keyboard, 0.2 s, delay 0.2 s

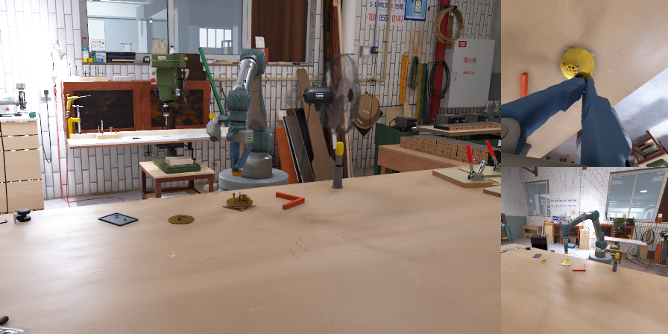R -47 385 1732, -2 100 6, -79 -5 61, 2. Base. Camera 534, 0 22 98, 100 -1 0

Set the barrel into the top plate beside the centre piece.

> a4 f20 s1 x2
